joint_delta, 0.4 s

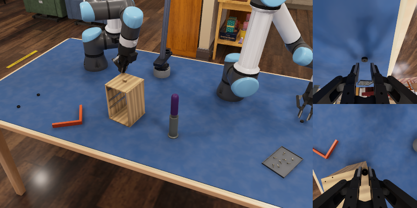R joints 38 10 94 86 99 155, 375 -50 228, -15 -31 -94, -90 43 0, 15. L joints -112 4 138 122 67 -131, 164 777 40, 49 -13 -86, 26 97 0, 27. Camera 1363 506 845, -75 -30 -59, -37 93 0

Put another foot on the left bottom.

R500500500500500500485 L500502505511500499500
